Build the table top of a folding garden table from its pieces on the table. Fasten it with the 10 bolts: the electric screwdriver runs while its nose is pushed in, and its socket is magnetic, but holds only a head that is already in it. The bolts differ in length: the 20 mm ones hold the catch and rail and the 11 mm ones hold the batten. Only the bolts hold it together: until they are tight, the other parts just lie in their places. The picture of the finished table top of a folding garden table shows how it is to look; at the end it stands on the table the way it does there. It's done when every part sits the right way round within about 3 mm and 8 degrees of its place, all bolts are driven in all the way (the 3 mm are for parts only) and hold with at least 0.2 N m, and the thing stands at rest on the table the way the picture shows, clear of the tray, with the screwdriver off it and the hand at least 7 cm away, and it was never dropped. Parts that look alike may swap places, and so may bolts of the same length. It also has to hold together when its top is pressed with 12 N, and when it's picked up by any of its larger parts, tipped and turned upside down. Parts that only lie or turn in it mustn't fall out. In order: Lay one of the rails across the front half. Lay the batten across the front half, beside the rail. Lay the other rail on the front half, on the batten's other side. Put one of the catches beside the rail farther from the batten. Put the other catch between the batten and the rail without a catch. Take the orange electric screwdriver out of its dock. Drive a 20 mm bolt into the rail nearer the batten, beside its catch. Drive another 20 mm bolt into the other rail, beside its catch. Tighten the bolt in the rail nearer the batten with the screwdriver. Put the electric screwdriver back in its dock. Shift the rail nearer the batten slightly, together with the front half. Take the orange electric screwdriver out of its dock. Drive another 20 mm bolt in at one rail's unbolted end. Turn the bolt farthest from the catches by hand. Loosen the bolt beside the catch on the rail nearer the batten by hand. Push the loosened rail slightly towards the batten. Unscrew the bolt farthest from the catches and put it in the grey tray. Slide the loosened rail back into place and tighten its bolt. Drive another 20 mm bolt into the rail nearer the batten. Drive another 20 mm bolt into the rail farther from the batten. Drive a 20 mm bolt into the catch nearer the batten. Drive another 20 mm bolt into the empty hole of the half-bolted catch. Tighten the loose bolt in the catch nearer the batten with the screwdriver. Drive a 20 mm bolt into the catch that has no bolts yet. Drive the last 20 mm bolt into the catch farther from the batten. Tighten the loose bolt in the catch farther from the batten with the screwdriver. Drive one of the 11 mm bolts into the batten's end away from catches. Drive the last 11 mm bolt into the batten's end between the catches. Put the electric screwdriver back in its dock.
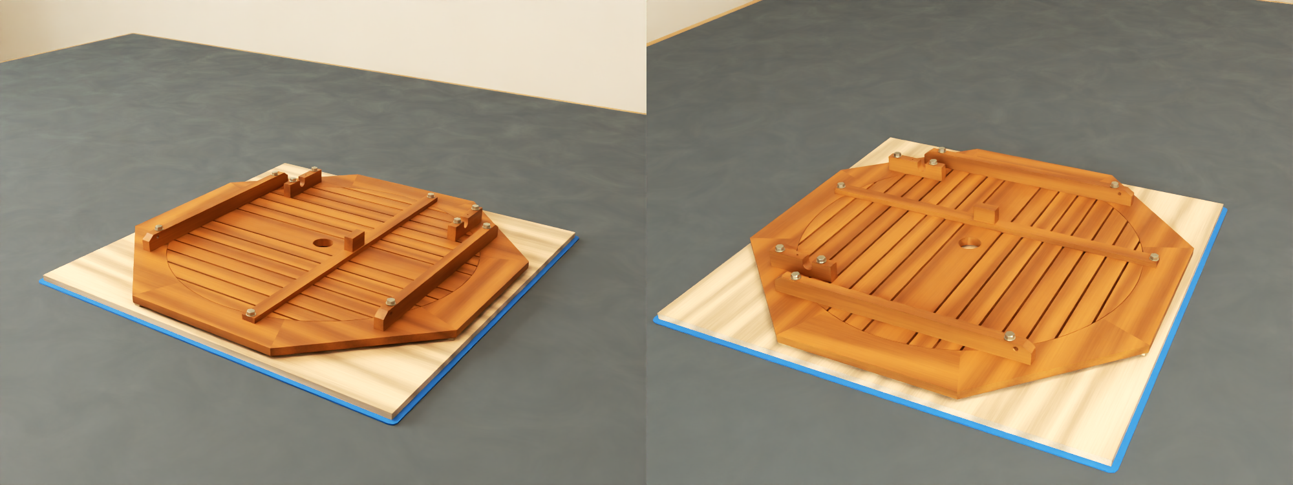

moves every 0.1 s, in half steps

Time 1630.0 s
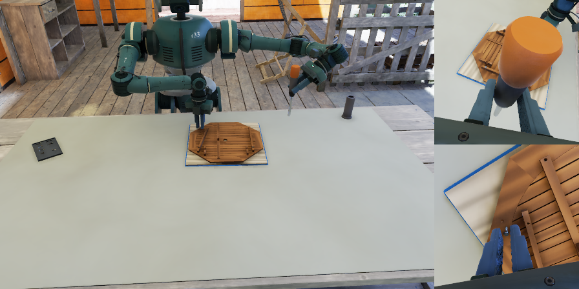C535 R480695569500600501593501464011e405636558 L572641551422561484479498598029e593625632

R500500500500602500500
R500500502500566500500e500504502
R500500500500526500488
hold
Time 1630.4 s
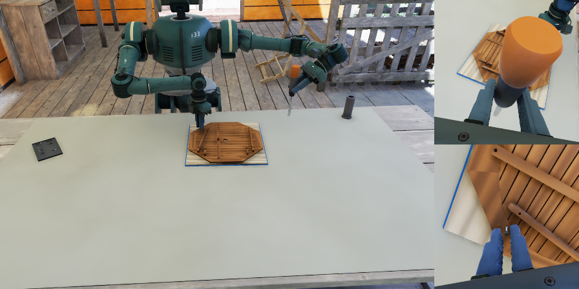C535 R480695568500600501564500423007e405638559 L572641551422561484479498598029e593625632

hold
hold
R500500500498494500500
R500500500498458500500
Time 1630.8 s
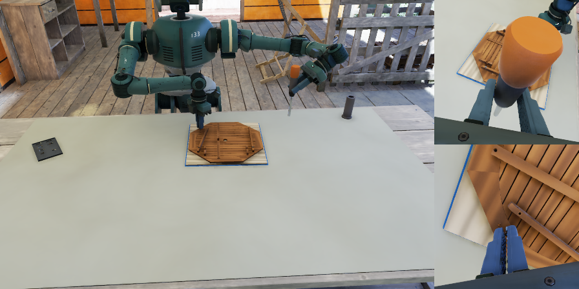C535 R480695568500600500565500424004e405638559 L572641551422561484479498598029e593625632

R500500500500418500500
R500500500500398500500
R500500500500394500500
R500500498500394500500
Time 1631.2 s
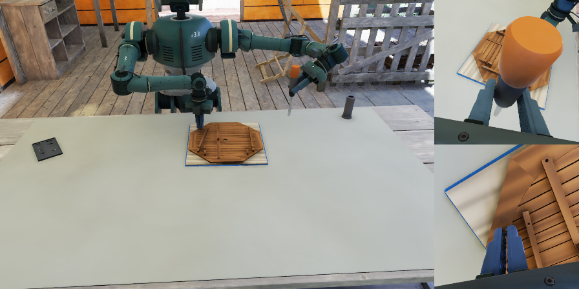C535 R480695569499600500599501484004e405634558 L572641551422561484479498598029e593625632

R500500498500394500500
R500500500498392498500
R502500500498392498500
R502500500500394500500
